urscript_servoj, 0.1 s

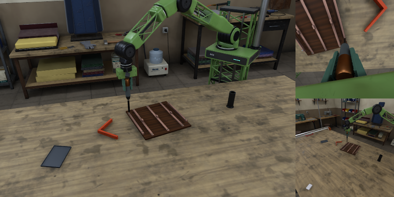R joints 11 59 64 2 57 107, 1067 -198 187, 1 3 -100, 87 -49 -1, 30. Torso joints 700. Base. Camera 2019 680 874, -69 -53 -50, -60 80 -1
servoj([0.2003, 1.0238, 1.1180, 0.0310, 0.9947, 1.8600])
rq_move(182)
set_torso([0.700])
set_base([0.000, 0.000, 0.0000])

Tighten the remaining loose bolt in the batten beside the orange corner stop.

servoj([0.2002, 1.0269, 1.1201, 0.0310, 0.9890, 1.8599])
rq_move(207)
set_base([0.000, 0.000, 0.0001])
